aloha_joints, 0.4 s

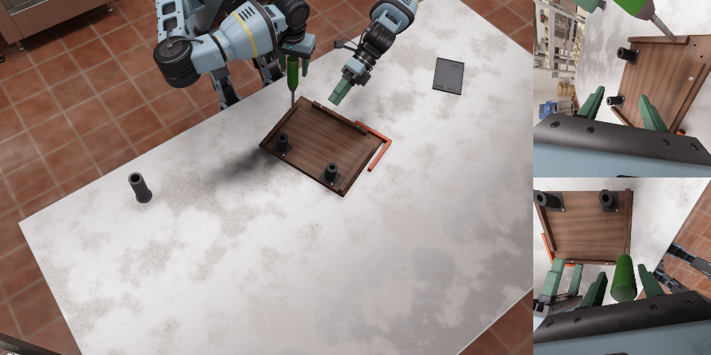R joints 124 33 -80 116 -86 96 -39, 442 -100 978, 8 5 -100, -84 -54 -10, 54. L joints 117 30 -97 94 -69 30 -114, 561 -36 915, 15 -80 -57, -21 54 -81, 60. Torso joints 370. Base. Camera 1117 -696 1961, -39 29 -88, 59 81 1
[2.034, 0.524, -1.692, 1.648, -1.206, 0.521, -1.984, 0.55, 2.168, 0.575, -1.394, 2.030, -1.499, 1.675, -0.682, 0.49, 0.370, 0.000, 0.000, 0.000]

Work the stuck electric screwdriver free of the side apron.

[1.906, 0.658, -1.665, 1.897, -1.100, 0.186, -1.690, 0.55, 2.168, 0.575, -1.395, 2.030, -1.499, 1.675, -0.681, 0.49, 0.370, 0.000, 0.000, 0.000]
